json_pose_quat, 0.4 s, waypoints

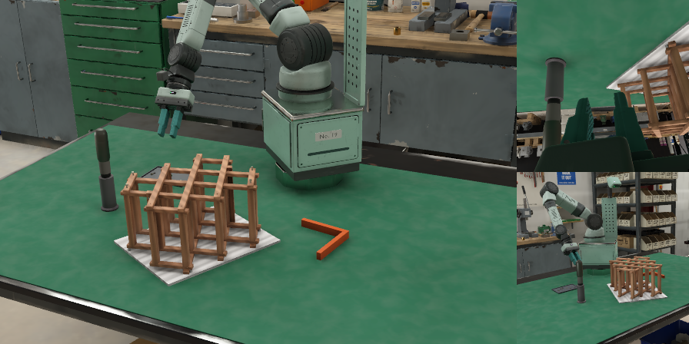R 393 -67 174, 40 51 -76, -82 57 -4, 25. Camera 739 1894 896, -27 -88 -40, -95 31 -3
{"arm": {"position": [0.393, -0.067, 0.174], "rotation": [0.315, -0.442, 0.828, 0.142], "gripper": 0.025}}

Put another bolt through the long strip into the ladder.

{"arm": {"position": [0.379, -0.122, 0.144], "rotation": [0.398, -0.321, 0.849, 0.133]}}
